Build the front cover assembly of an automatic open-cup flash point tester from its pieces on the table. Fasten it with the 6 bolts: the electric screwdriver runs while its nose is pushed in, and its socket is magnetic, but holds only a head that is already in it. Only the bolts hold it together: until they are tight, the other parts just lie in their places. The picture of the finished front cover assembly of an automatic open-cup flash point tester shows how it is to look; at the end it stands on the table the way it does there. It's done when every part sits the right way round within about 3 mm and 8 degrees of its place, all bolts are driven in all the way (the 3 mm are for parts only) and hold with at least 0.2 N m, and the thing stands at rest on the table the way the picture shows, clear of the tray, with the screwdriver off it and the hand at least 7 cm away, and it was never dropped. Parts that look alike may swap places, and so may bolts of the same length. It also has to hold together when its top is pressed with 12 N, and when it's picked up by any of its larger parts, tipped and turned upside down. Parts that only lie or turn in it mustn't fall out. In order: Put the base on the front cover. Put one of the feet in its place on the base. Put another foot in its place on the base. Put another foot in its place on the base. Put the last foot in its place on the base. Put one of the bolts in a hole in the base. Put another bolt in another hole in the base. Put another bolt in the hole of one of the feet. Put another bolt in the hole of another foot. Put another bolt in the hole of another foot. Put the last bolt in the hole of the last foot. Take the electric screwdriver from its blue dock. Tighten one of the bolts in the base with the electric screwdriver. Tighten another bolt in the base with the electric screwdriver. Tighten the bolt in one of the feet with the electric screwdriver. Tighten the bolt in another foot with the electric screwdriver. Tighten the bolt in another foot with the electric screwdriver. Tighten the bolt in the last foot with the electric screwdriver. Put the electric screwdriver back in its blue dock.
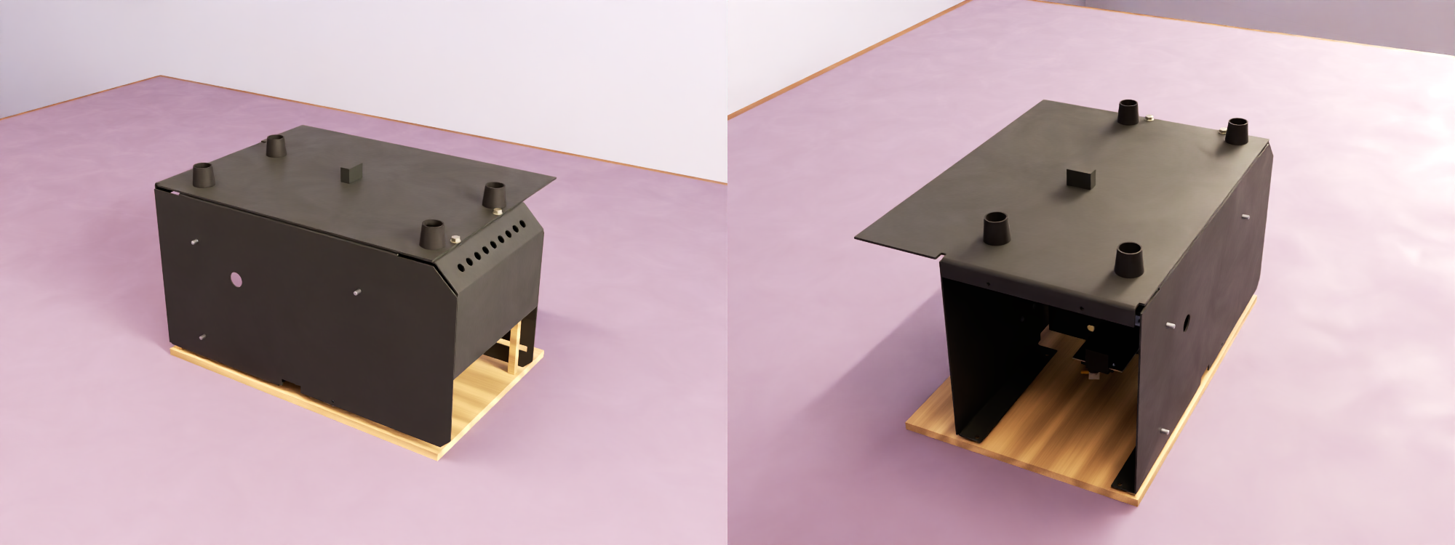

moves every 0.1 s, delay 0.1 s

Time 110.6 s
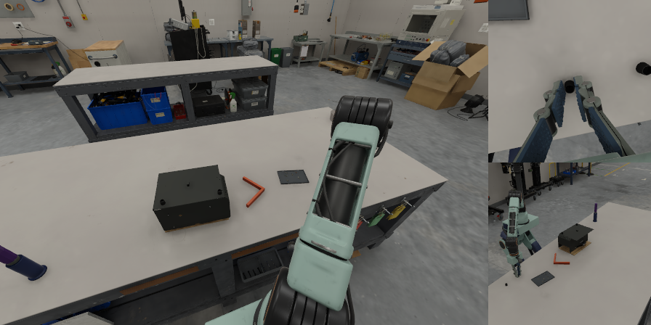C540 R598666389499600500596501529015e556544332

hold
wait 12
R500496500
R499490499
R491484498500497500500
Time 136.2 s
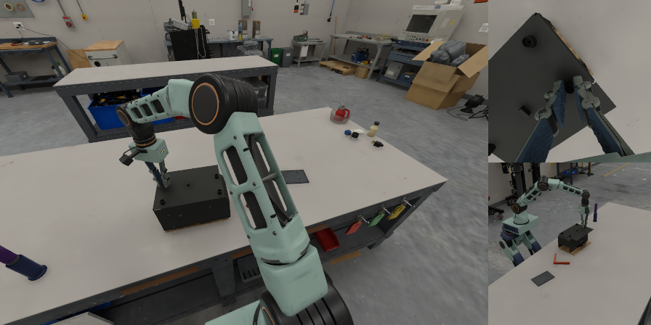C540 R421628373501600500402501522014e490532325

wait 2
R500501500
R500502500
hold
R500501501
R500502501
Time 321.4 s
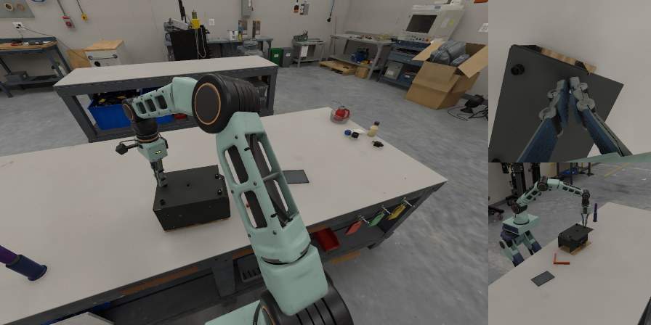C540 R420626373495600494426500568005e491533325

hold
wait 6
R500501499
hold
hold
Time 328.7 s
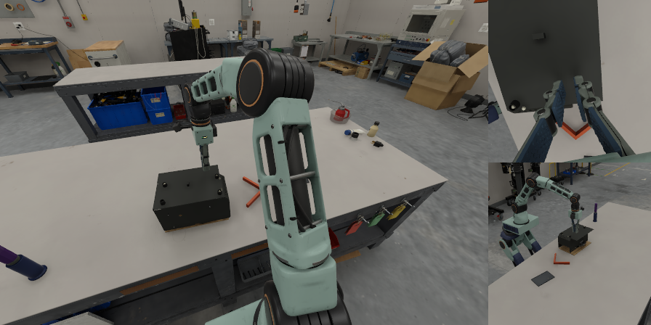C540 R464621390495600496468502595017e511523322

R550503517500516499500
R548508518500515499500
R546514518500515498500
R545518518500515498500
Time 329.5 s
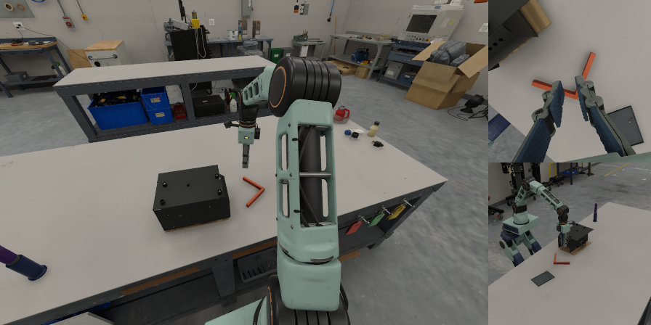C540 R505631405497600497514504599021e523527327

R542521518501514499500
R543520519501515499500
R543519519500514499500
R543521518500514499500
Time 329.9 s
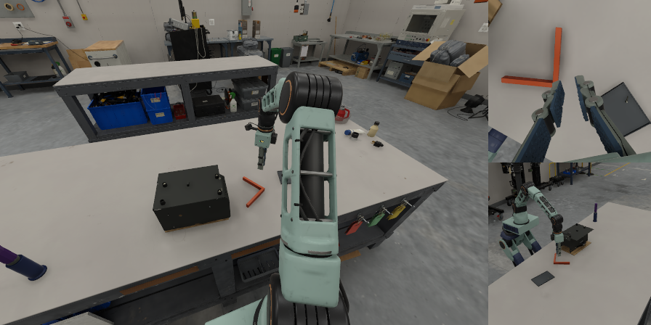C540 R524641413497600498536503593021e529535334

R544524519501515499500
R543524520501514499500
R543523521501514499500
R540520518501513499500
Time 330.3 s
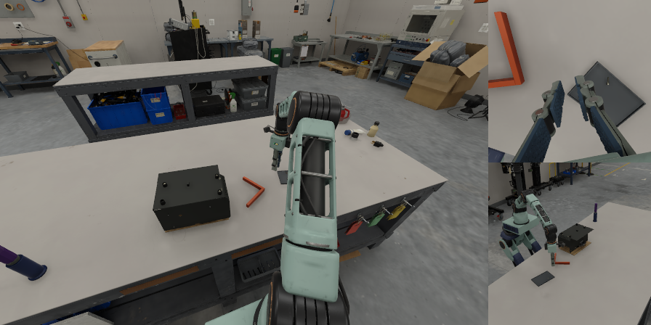C540 R545652422498600498557503582021e538550343

R535518514501511499500
R526518510501509499500
R517518506501506499500
R508514503
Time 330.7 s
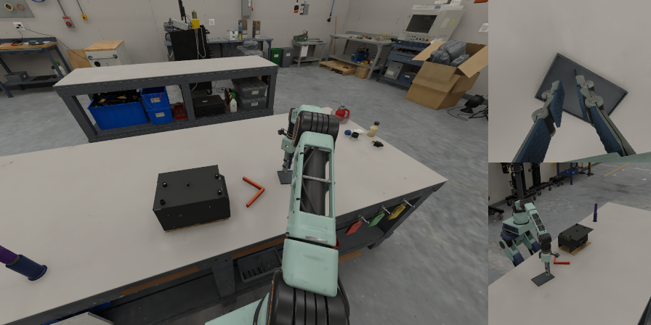C540 R558659427499600499569502573021e542559346

R503510501
hold
R500501500
hold
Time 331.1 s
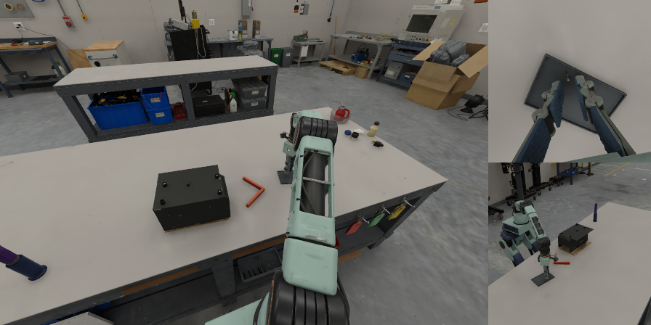C540 R560664427499600499570501571021e543562347

hold
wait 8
R500501500500501500490
R500502499
R500504499500501500500
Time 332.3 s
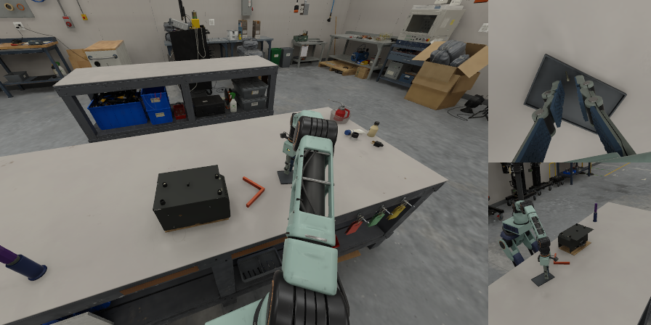C540 R560664427499600500571501571015e543562347

R500505499500501500500
R500506499500502500500
R500506499
R500505499
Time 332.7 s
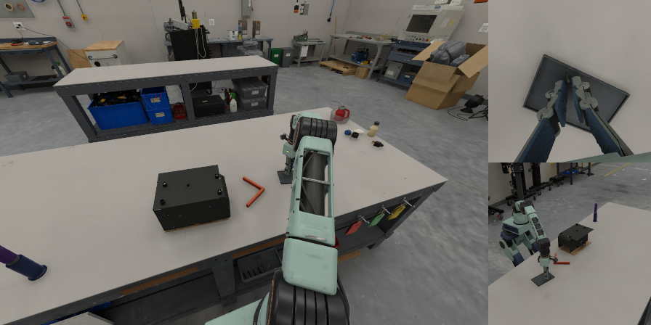C540 R560666427499600500572501569011e543563348

R500504499
hold
R500502500
R500502500
R500500500
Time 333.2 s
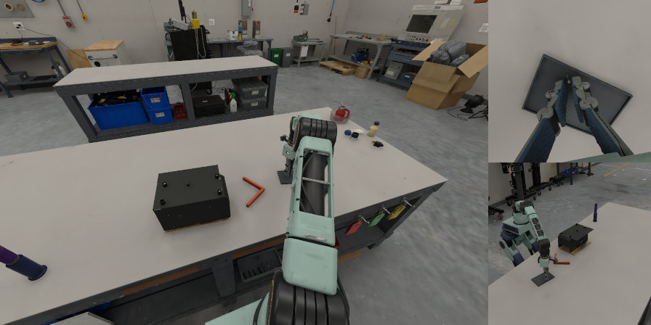C540 R560667427499600500572501569011e543563348

hold
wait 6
R500500500500500500489
hold
hold
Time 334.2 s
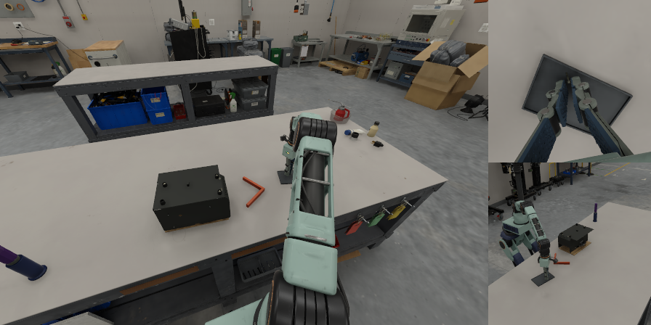C540 R560667427499600500572501569006e543563348

hold
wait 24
R500499500
R500493500
R498486499500499500500
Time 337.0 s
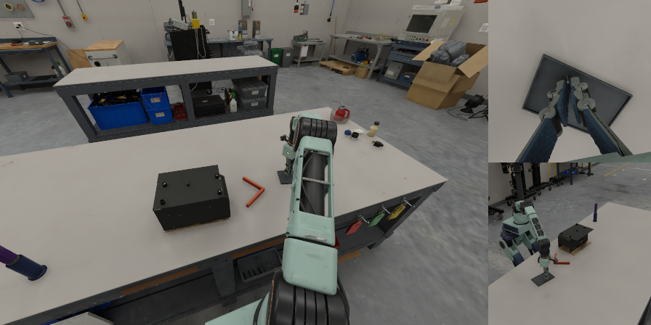C540 R560666426499600500572501569006e543562347

R490479493500495500500
R480476486500491500500
R471475480500488500500
R465477475499486500500
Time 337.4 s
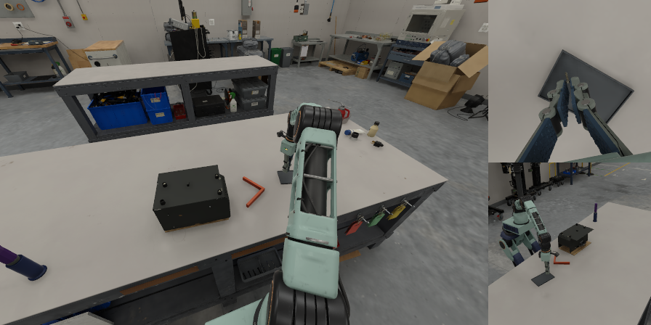C540 R552656421499600501563500577006e540549342

R462478474499484500500
R461478474499484500500
R462478475499484500500
R461478475499484500500
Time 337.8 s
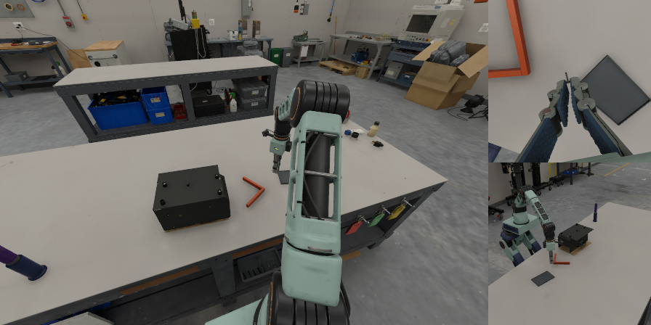C540 R537648412500600501546500589006e535538335

R462478476499484500500
R463477477499484500500
R463476476499484501500
R460476475499484501500
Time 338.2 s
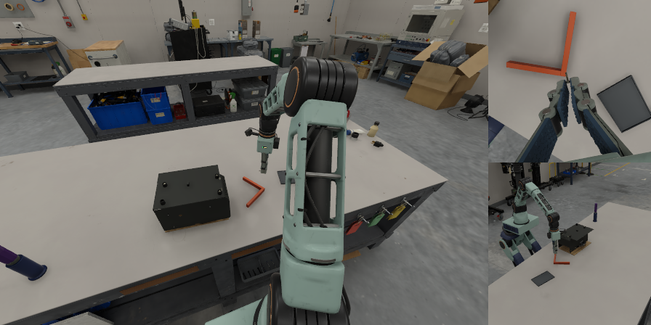C540 R521638402500600500523500597006e529527326

R459477475499484500500
R459478475499484500500
R461478475499484500500
R462478475499483500500
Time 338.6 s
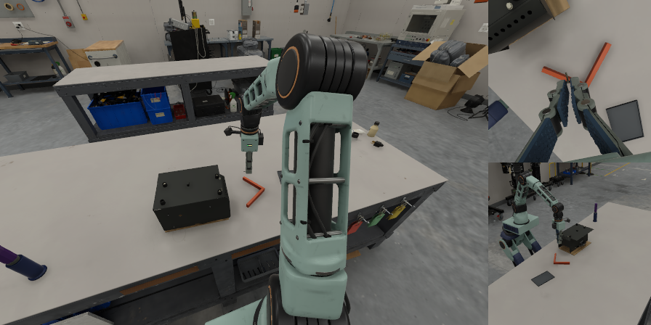C540 R503628391500600500499500600006e523519316

R462481475499484500500
R460486474499484501500
R460494474499484501500
R464503478499486500500
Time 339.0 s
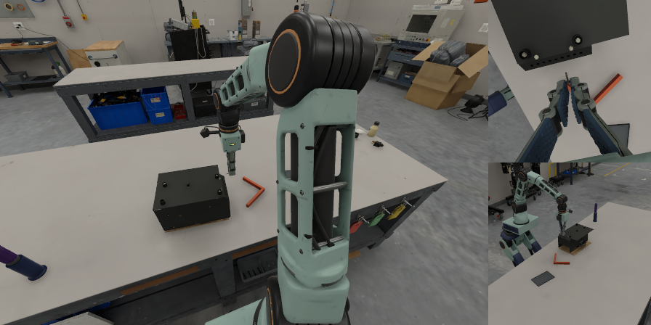C540 R486621380500600500474500597006e519514308

R475513486500491500500
R487519492500495500500
R495518497
R499512501500499501500
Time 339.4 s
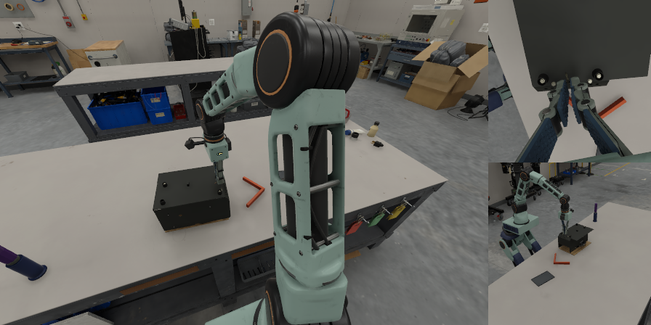C540 R476627375501600499462501592006e515514309

R501506501
hold
hold
R500500500
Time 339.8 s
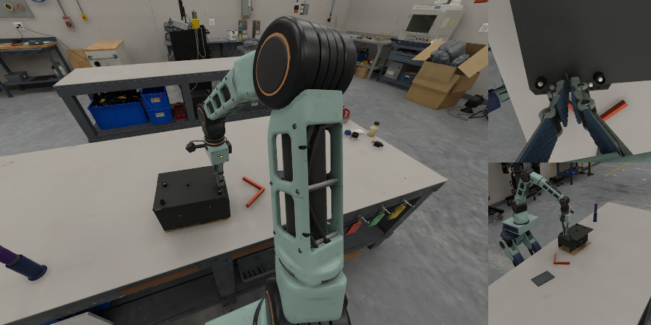C540 R476629375500600499461501592006e516515310

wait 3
R500501500
R500502500
R500503500
R499504500
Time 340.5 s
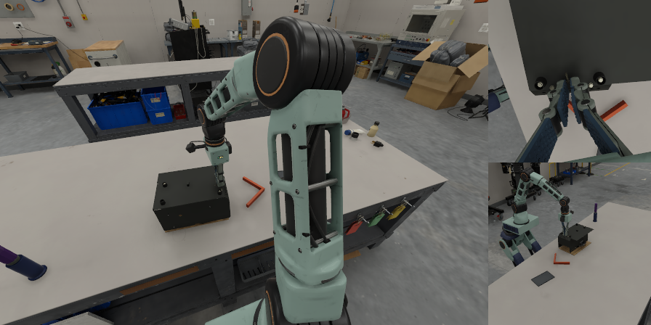C540 R476629375500600499462501592006e516515310

R499503500
R500503500
R500500500
hold
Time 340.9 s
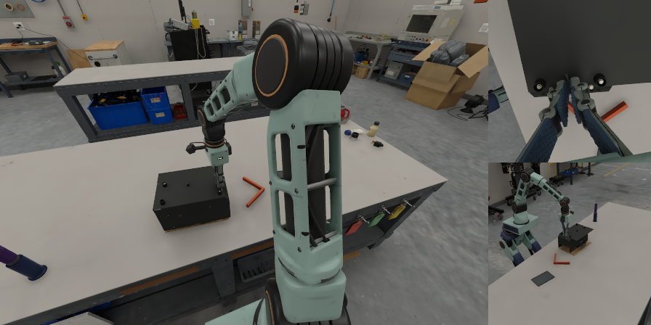C540 R476630375500600499462501592006e515515311

hold
hold
hold
hold
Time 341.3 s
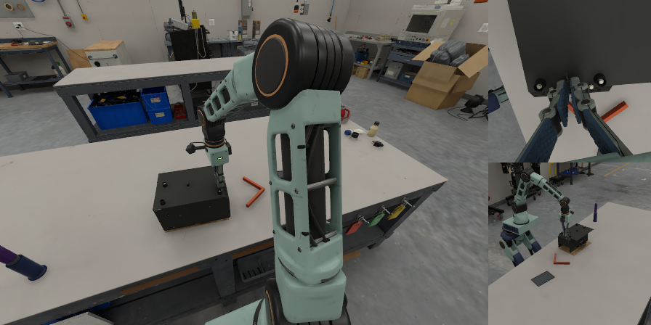C540 R476630375500600499462501592006e515515310

hold
hold
R500500500500500500514
R500500500500500500509
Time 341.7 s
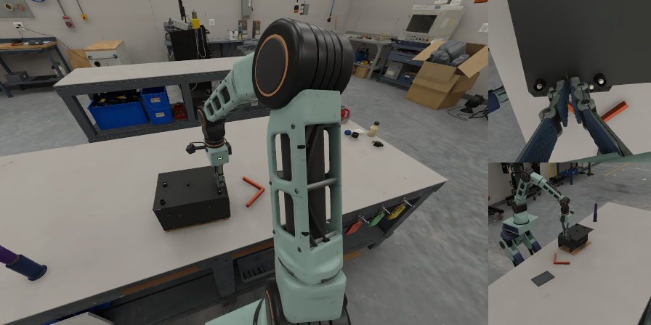C540 R476630375500600499462501592006e515515310

hold
hold
R500498500
R500494500
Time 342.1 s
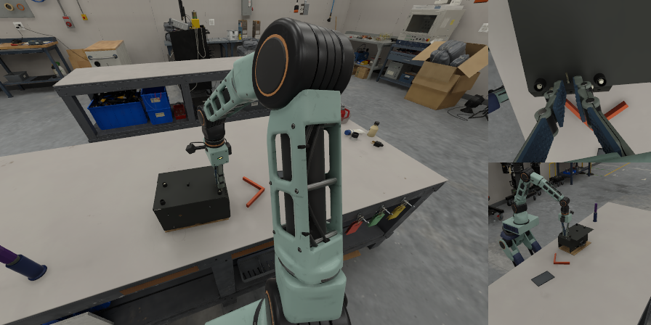C540 R476630375500600499462501592015e515515310

R500492500500500500507
hold
hold
hold
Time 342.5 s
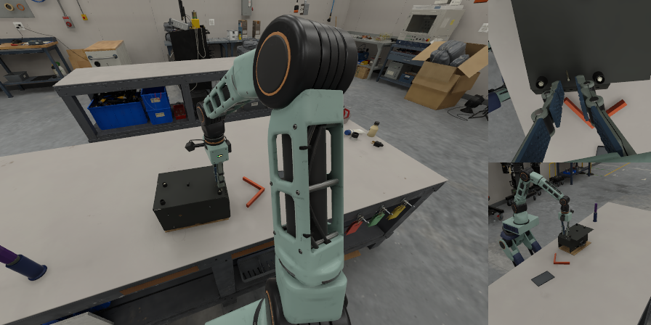C540 R476628375500600499462501592022e516514309

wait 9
R499500500500500501500
R495499497498501504500
R491498495496501508503
R492498496494501515500
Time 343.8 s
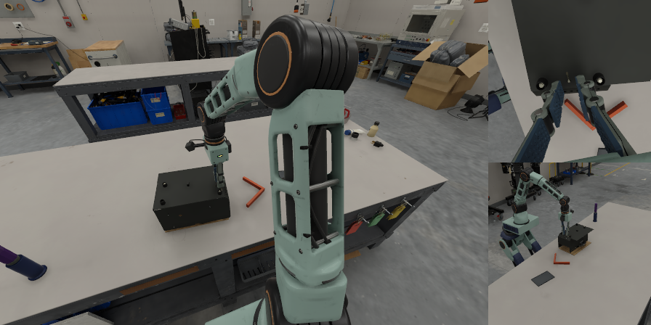C540 R475628374498600498462501593022e516514309

R496498498492501520494
R502497501490500524500
R504497502489500526490
R505497503489500527500
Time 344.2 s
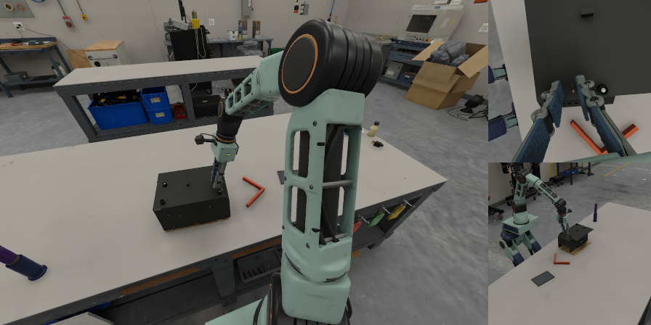C540 R473627373471595487463501593017e526516313

R505497502489500527500
R504499502489500527500
R504502502489500527500
R503504502489500527500
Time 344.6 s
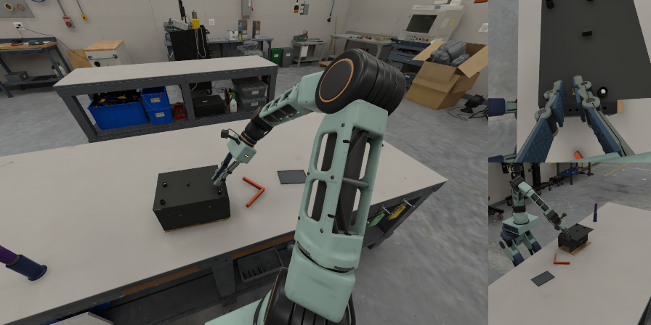C540 R475626374437573474462501593015e544527322

R503505502489500526503
R503506502489500526503
R503506502490500524497
R503505501491501521500
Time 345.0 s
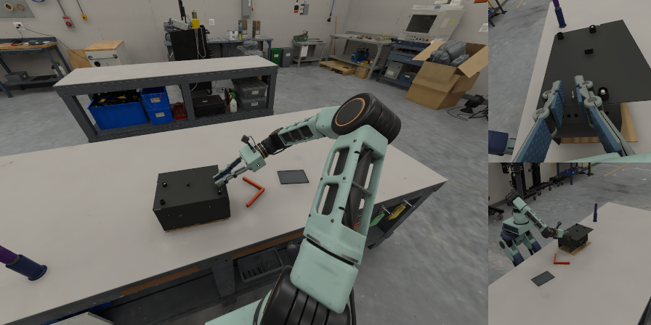C540 R476628375415538465462500593018e561548333

R503504501493501516500
R502503500495500511500
R500502500497500507500
R500501500499500504500
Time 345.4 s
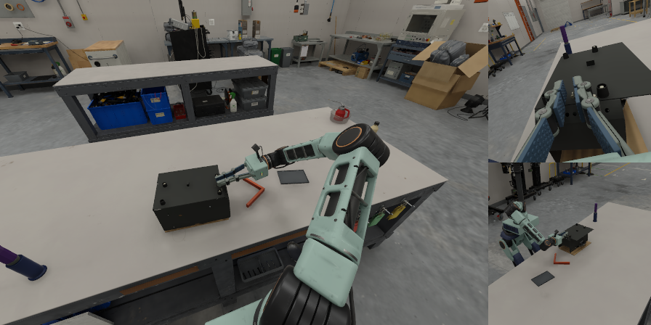C540 R478630375408512463462500593014e568566337

hold
hold
hold
hold
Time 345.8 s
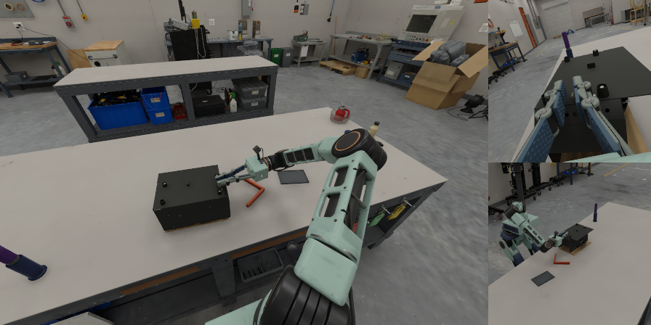C540 R478630375408508463463500593014e569568338

hold
R500502500
R500503500
R501503500
R501503500
R501503500
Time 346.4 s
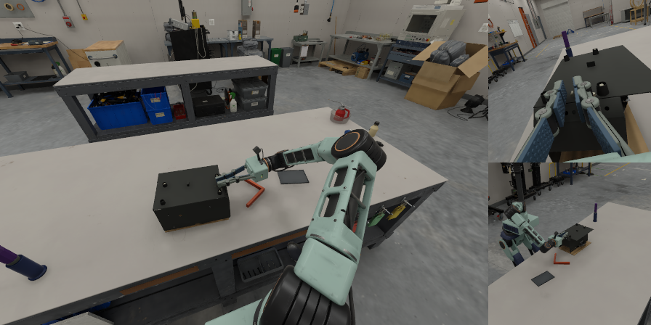C540 R478631375408508463462500593014e569569338

R500503500
R500503500
R500503500
R499503500
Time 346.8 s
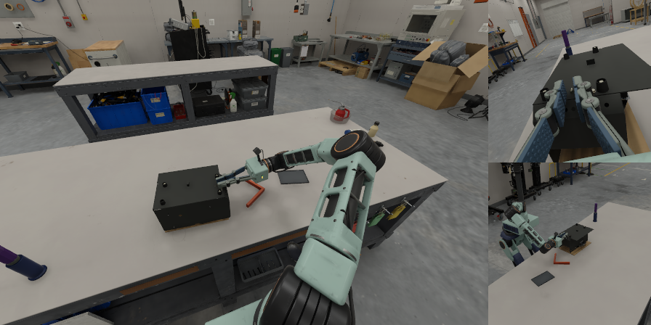C540 R478632375408508463462500593014e569570338

R500500500
hold
hold
hold
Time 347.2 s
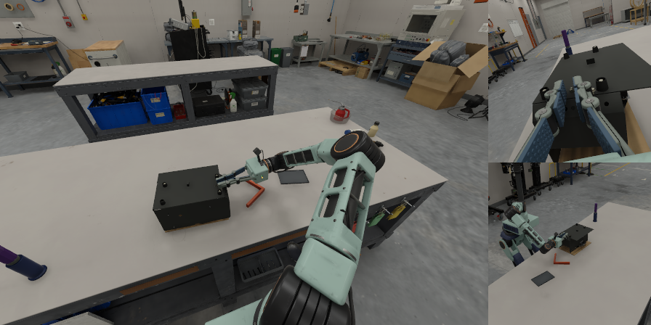C540 R478632375408508463463500593014e569570338

hold
hold
hold
hold
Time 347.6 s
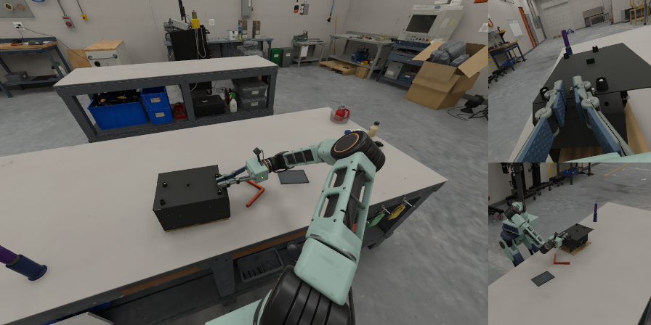C540 R478632375408508463463500593014e569570338

hold
R499500500
hold
hold
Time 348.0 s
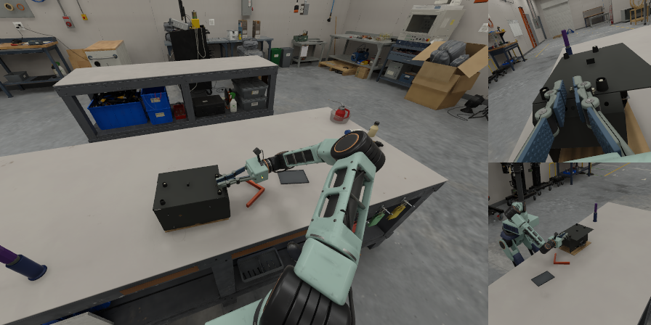C540 R478632375408508463463500593014e569570338

R499500500500500500486
hold
hold
hold
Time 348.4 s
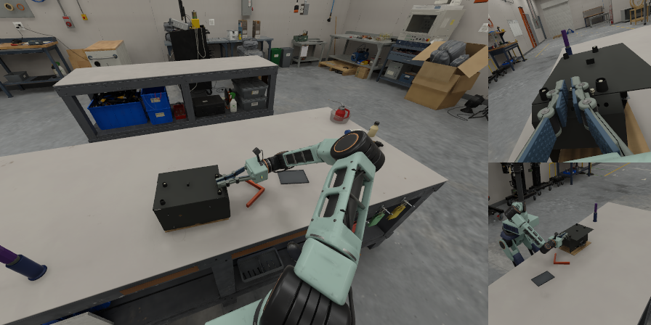C540 R478632375408508463463500593006e569570338

hold
hold
hold
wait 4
R500498500
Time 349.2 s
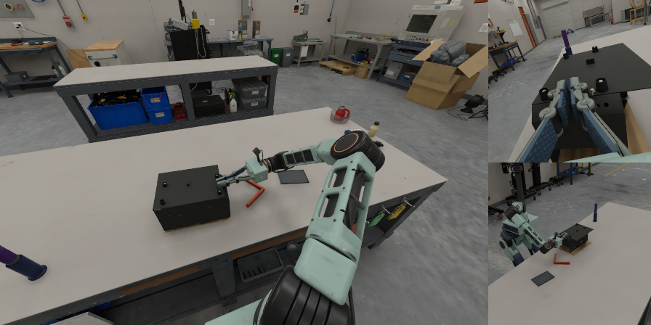C540 R478632375408508463463500593005e569570338

R500492500
R499485498500500499500
R495476496502499497500
R490470494505497493500
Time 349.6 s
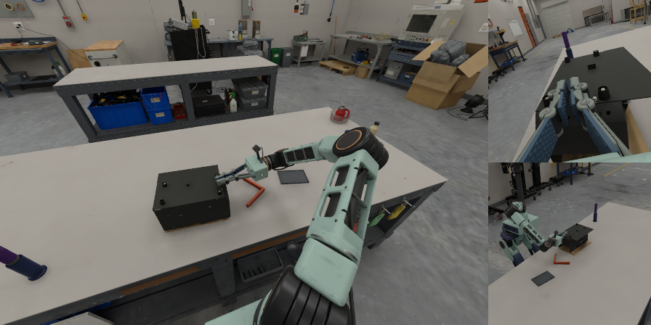C540 R477626375408511463462500593005e568564336

R480476489510495486500
R471488484514494481500
R466496482515493479500
R465500483515493478500
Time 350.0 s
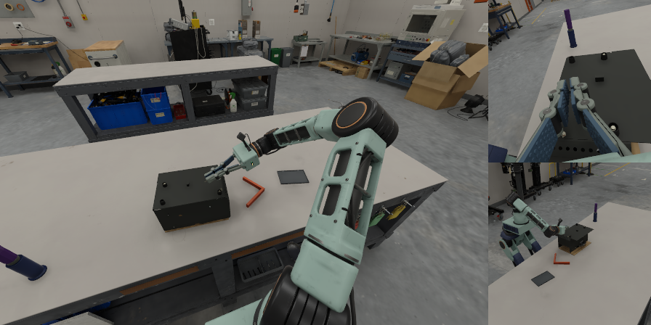C540 R467619370416536460455495589005e560547333

R464500483516493478500
R464500482516493478500
R466501483515493478500
R466501483515493478500
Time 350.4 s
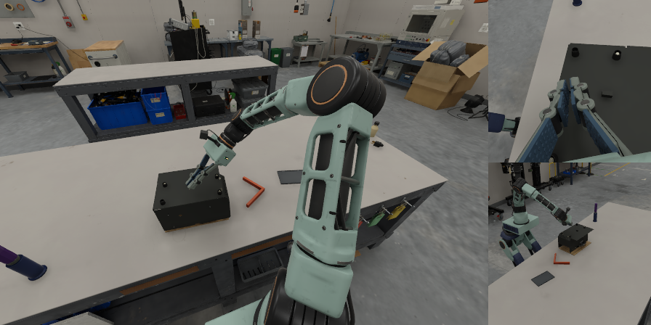C540 R450620362441573465442493581005e535525323

R466501483516493478500
R465500484516493478500
R465500485515494479500
R467500485515494480500
